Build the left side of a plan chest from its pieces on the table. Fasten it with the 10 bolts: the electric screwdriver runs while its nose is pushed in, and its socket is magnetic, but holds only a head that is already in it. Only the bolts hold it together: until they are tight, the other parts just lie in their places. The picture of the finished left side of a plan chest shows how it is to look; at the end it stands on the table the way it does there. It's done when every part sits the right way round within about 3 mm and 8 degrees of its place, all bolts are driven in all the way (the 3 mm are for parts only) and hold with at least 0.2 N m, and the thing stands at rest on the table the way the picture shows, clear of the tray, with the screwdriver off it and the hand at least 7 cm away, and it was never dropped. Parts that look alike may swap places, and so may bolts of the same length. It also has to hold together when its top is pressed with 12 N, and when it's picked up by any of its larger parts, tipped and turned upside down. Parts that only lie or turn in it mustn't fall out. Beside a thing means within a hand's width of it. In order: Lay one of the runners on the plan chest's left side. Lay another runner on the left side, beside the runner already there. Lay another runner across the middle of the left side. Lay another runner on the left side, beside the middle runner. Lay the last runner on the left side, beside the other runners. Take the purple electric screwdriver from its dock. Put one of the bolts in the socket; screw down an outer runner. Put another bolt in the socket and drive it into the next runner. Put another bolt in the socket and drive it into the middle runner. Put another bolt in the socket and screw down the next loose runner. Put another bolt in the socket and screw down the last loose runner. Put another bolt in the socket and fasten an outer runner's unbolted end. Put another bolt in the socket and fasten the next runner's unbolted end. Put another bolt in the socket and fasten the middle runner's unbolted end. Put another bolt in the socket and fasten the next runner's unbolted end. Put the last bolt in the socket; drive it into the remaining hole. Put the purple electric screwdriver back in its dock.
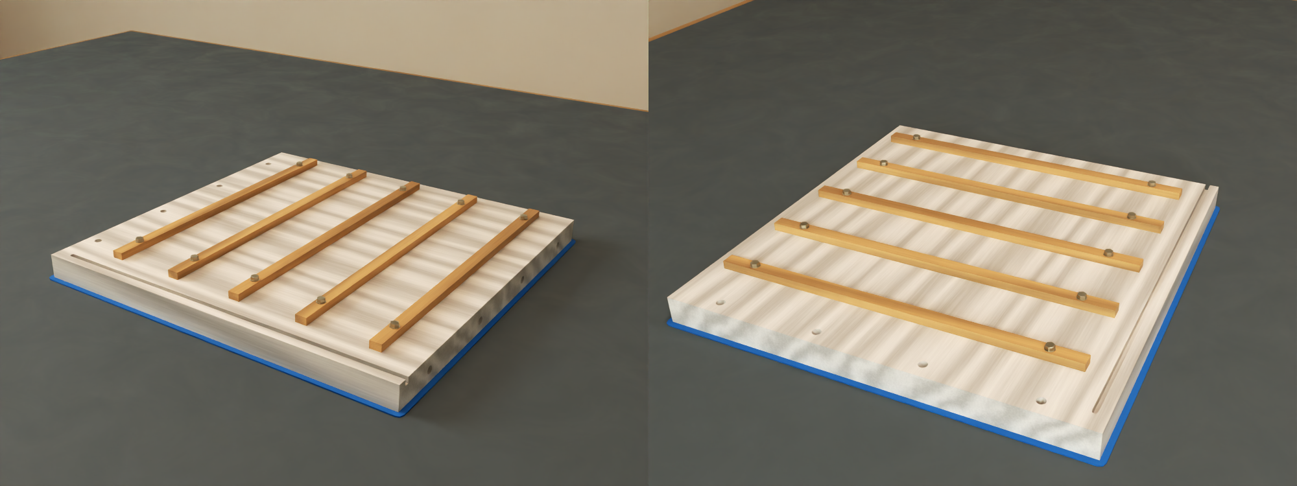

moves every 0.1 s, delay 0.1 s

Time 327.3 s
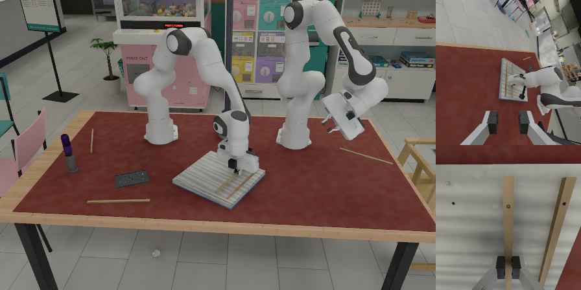C531 R517734584500600500582500443007e464601644 L606669572420551468440427533026e595577674

L550502523519489489500e492501502
L549501526518488489500
L549502528518488489500
L547505531518487488500
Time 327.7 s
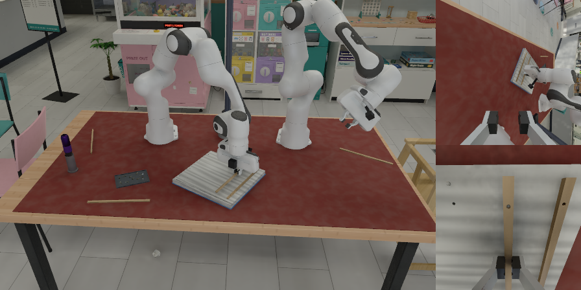C531 R517734584500600500582500443007e464600644 L628670582434570473427432501026e592578676

L543510533517486488500
L540513536516485488500
L539515539515484487500
L536519538514484487500
